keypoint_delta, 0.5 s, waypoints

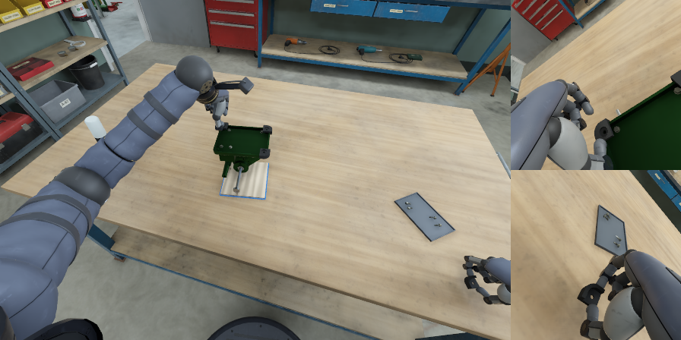R 550 620 149, 0 100 7, -12 -7 99, 13, tips 18 27 107, 18 65 108, 7 44 64, -10 41 57, -21 41 52. L -95 418 537, 0 100 1, -11 1 -99, 22, tips 17 -21 107, 17 -73 107, 6 -44 74, -10 -40 66, -21 -39 59. Base. Head 7 50. Camera 637, 0 77 64, 100 0 0

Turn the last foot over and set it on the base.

R501498501497498511500500486t499503498i501496499m500501499r499502499l500501499 L499500499502501498502500507t500500501i500500500m500500500r500501499l500501499 B500500500
